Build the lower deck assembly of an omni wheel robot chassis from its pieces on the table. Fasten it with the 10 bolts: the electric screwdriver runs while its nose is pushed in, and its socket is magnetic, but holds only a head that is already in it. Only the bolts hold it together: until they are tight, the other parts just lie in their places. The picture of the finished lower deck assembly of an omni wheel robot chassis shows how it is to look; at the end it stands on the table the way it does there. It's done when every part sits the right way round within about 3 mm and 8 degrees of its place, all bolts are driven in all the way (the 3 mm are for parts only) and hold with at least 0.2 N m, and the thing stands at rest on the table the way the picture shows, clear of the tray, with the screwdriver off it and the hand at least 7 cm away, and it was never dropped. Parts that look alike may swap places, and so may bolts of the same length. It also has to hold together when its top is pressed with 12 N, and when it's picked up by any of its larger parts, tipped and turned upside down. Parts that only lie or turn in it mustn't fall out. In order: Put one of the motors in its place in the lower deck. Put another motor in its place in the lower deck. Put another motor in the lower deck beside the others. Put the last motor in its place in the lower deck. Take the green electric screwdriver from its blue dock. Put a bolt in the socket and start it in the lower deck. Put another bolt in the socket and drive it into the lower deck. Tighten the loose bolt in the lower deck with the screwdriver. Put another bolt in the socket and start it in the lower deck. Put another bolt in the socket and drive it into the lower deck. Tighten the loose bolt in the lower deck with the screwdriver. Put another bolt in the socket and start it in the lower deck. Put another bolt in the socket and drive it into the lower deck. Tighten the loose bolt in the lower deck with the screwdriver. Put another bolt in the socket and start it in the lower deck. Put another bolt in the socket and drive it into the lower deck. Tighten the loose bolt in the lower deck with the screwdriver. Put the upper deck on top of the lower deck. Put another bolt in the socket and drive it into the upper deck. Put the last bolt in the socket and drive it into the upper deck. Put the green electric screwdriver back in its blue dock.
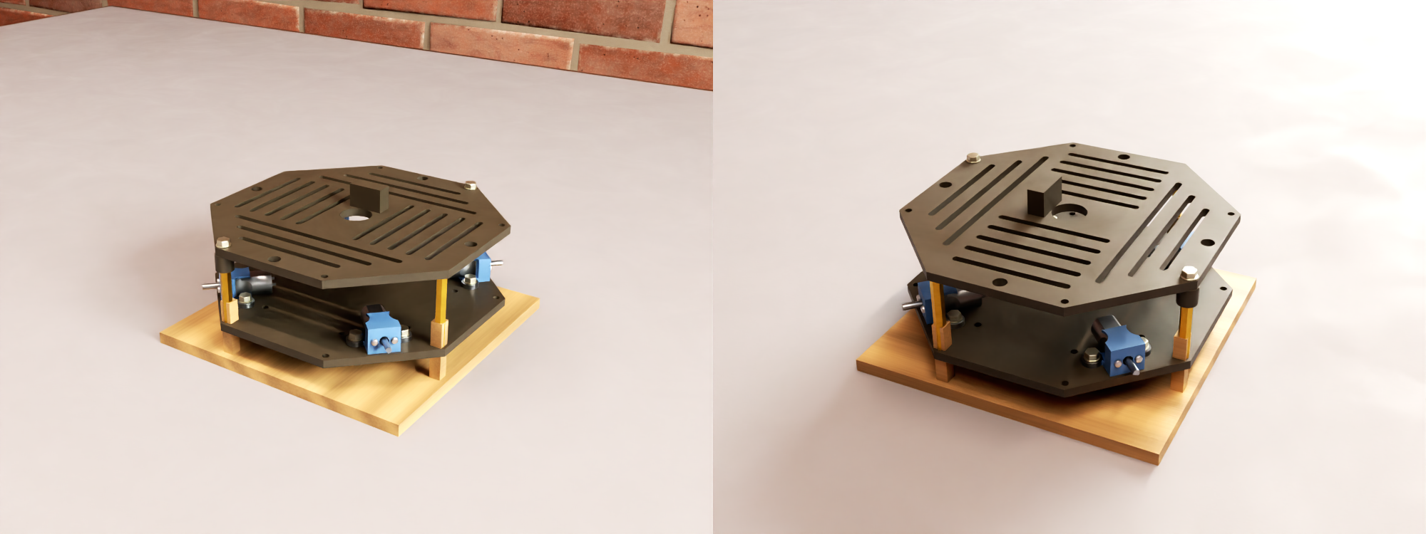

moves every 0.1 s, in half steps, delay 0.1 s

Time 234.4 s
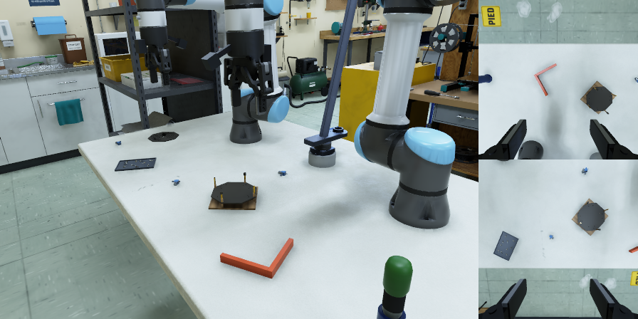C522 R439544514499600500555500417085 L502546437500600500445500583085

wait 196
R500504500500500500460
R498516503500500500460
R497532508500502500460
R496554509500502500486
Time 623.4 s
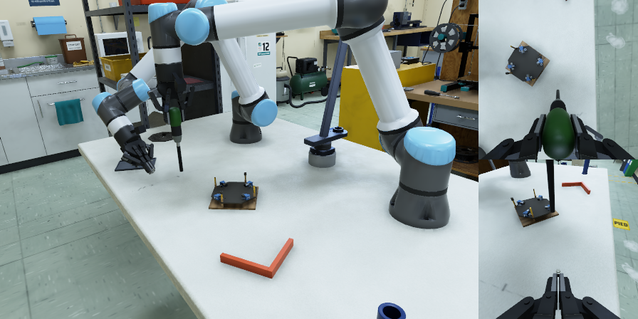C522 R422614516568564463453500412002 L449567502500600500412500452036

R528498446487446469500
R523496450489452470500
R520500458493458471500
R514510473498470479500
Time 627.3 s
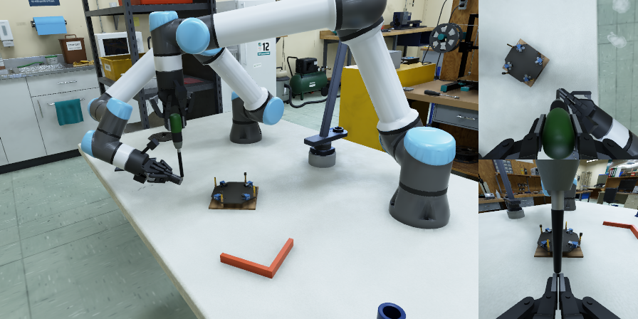C522 R446617502589544490489500401002 L449572502500600500412500453036

L500500500500542500500
L500500500500544500500
L500500500500544500500
R500498500 L500500500500546500500
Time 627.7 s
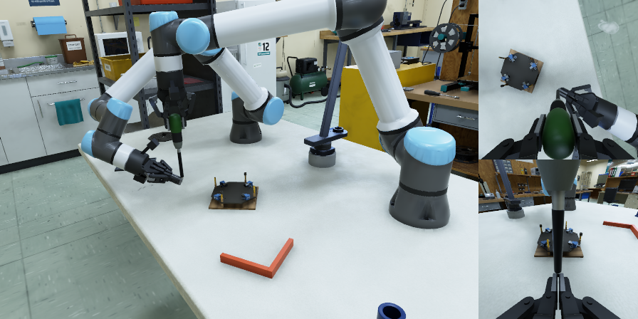C522 R446617503589544490489500401002 L449572502500600500401500486036

L500500500500544500500
L500500500500544500500
L500500500500544500500
L500500500500544500500
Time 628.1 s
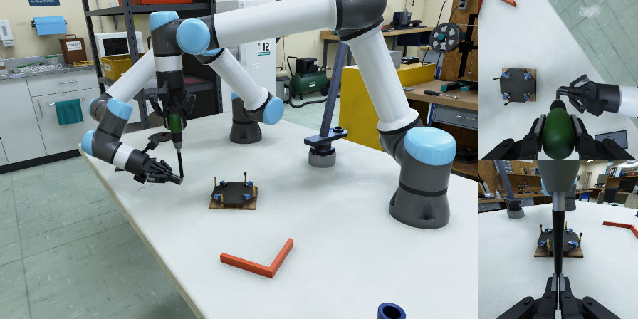C522 R446617503589544490489500401002 L449572502500600500401499516036

L500500500500544500500
L501500498500546500500
L501500498500546500500
L500498500500544500500
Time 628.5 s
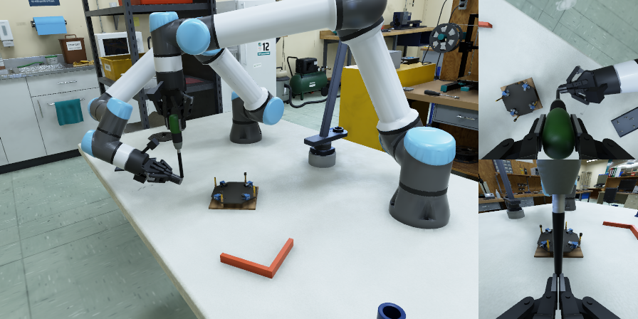C522 R446617502589544490489500401002 L449573502499600501413499549036

L500498500498544499500
L500498500498544499500
L500498500500544500500
L500500500500544500500
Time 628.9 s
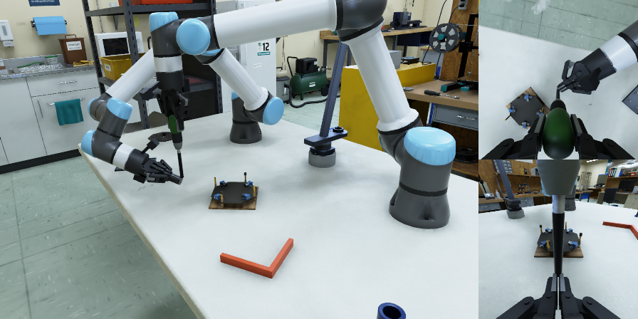C522 R446617502589544490489500401002 L449573502500600501438499578036

L500500500500536500500
L500500500500518500500
hold
hold
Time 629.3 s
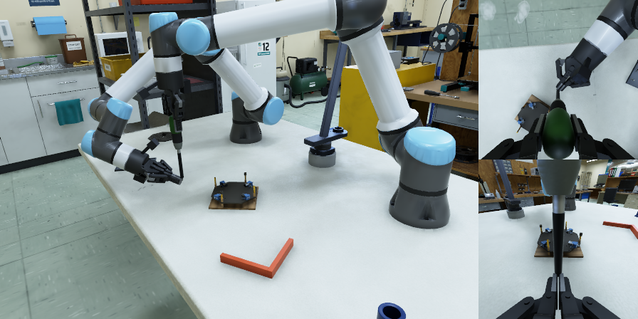C522 R446617503589544490489500401002 L449573502500600501452499588036

hold
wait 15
R500500500500500500514
hold
R500500500500500500495 L500498500
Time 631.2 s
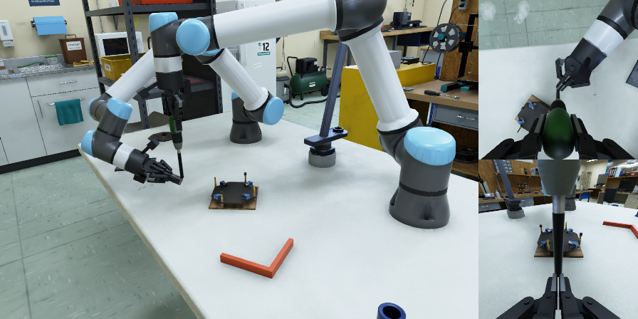C522 R446617502589544490489500401020 L449573502500600501452499588036

L500488500
L501478498
L511478495500496500500
L521484490500490500500
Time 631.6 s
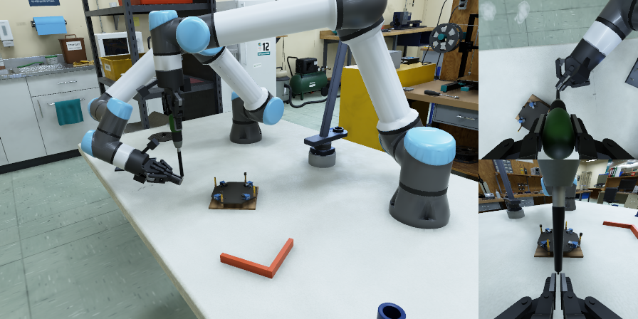C522 R446617502589544490489500401006 L450570502500600501451499587036

R508498496500494500500 L539494483500482500500
R520498489502486501500 L555502477500472500500
R535496481503476502500 L568506472500466500500
R550494474506466502500 L578506469498462499500
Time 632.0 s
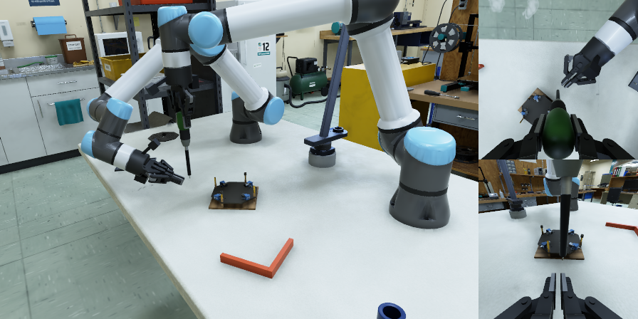C522 R449617501589545497496501400006 L460570498500600501437499578036

R565494472506462502500 L575508469498464499500
R574498478505466503500 L564512474500470500500
R575506494503478502500 L547522481501480498500
R572514509502490501500 L527532489499488497500
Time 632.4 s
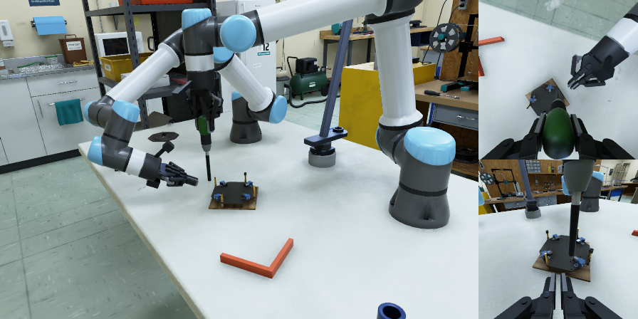C522 R463616496586546521522505402006 L475573492499600501420499560036

R561522513 L511536495498494499500
R550524513 L503528499
R530524509 L500514500
R517518504 L500504500
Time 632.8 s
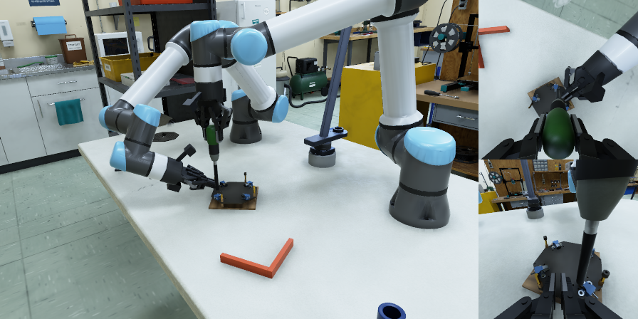C522 R476621498585546524524505403006 L477580491500600500418500557036

R506514502
R502514501500500500500
R500510500
hold
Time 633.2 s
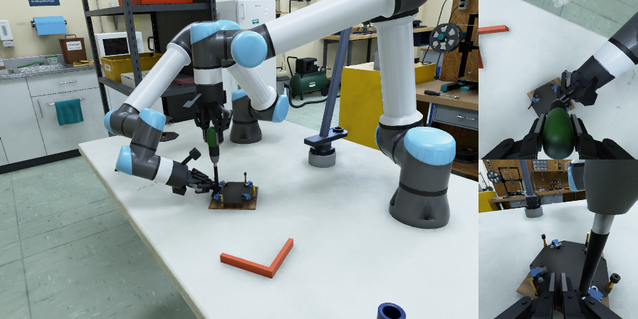C522 R477623499586546523524505403006 L477580491500600500418500557036

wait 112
R500508500
R497502500
R491496499
R484498499
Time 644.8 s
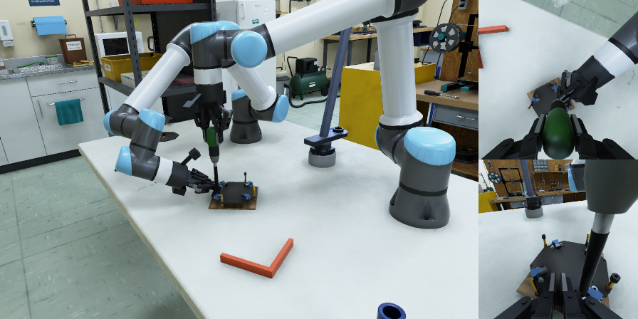C522 R476622499586546524524505403006 L477580491500600500418500557036

R481502499
R488508499
R496510499
L497498498
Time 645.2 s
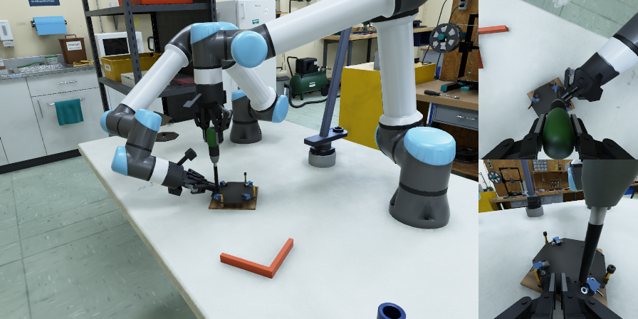C522 R474623498586545524524505403006 L477580491500600500418500557036

L492498497
L491498496
L492500497
L497500498
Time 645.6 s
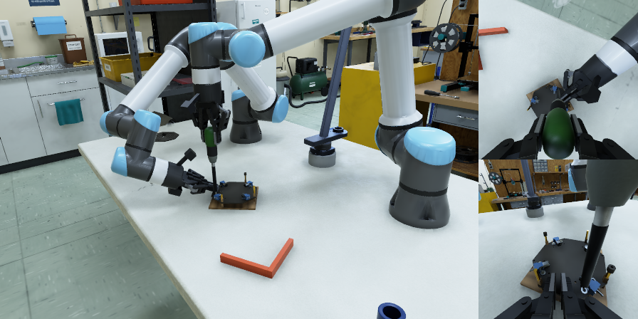C522 R474623498586545524524505403006 L476580490500600500418500557036

hold
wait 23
L500500500
L500504500
L500506500
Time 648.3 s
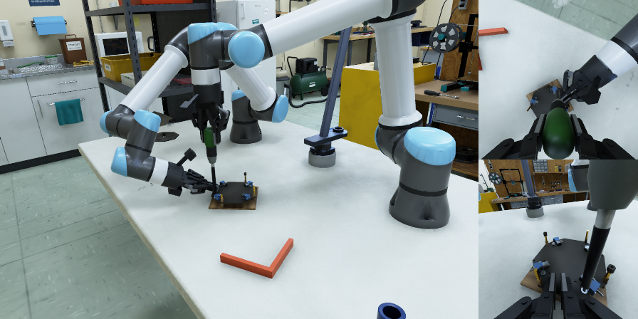C522 R474623498586545524524505403006 L476580490500600500418500557036

L500506500
L501504498
hold
hold
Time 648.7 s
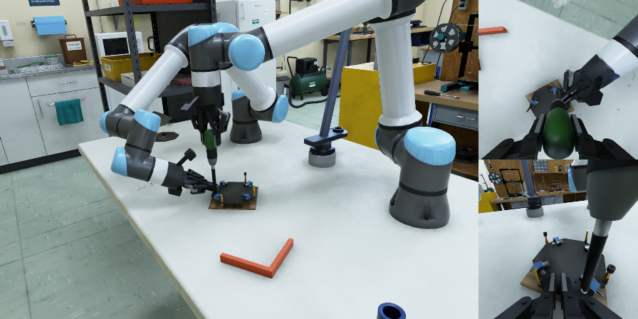C522 R474623498586545524524505403006 L476582490500600500418500557036

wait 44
R500510500
hold
hold
hold
hold
hold
hold
hold
hold
hold
hold
hold
hold
hold
hold
hold
hold
hold
hold
hold
hold
hold
hold
hold
hold
hold
hold
hold
hold
hold
hold
L502500501
hold
L503500502
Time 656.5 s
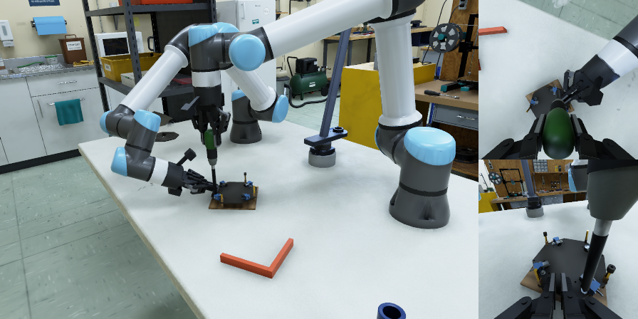C522 R474623498586545524524505403006 L476582490499600500418500557036

hold
L503498502
hold
L502498501
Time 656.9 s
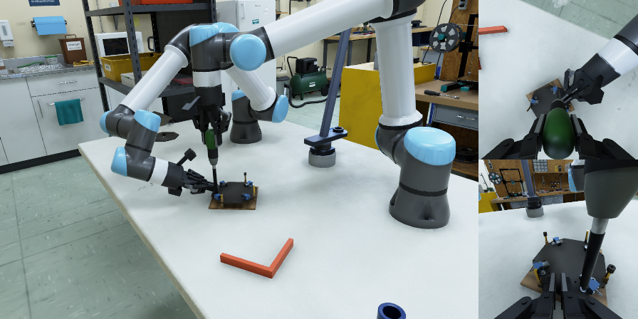C522 R474623498586545524524505403006 L476582490500600500418500557036

L502500501
hold
L502498501
L503498502
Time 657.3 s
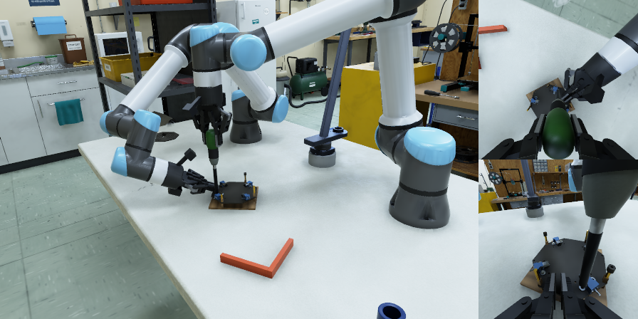C522 R474623498586545524524505403006 L477582490500600500418500557036

hold
hold
hold
hold
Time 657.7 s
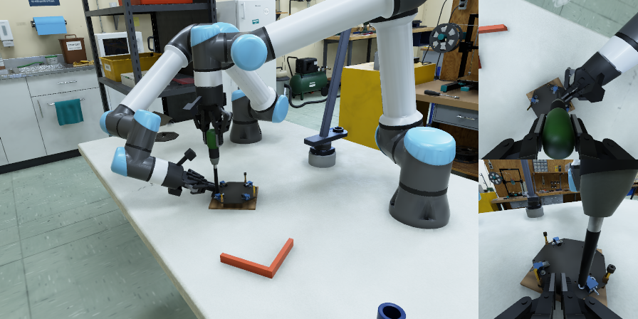C522 R474623498586545524524505403006 L477582491500600500418500557036

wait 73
L500500500
L500502500
L500502500
hold
hold
hold
